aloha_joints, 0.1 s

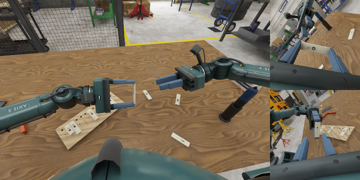R joints 80 75 -95 112 -11 51 101, 387 -152 207, -1 98 -18, 95 -5 -31, 34. L joints 61 45 -81 115 -38 21 -136, 387 -47 177, 2 -99 -12, -52 10 -85, 72. Torso joints 317. Base. Camera 109 -13 486, 68 -12 -72, -17 -99 0
[1.070, 0.777, -1.415, 1.999, -0.659, 0.363, -2.379, 0.65, 1.393, 1.307, -1.658, 1.960, -0.200, 0.893, 1.755, 0.31, 0.317, 0.000, 0.000, 0.000]

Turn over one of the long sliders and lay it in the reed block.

[1.185, 0.794, -1.522, 1.996, -0.668, 0.353, -2.238, 0.62, 1.475, 1.326, -1.667, 1.956, -0.336, 0.934, 1.883, 0.31, 0.317, 0.000, 0.000, 0.000]
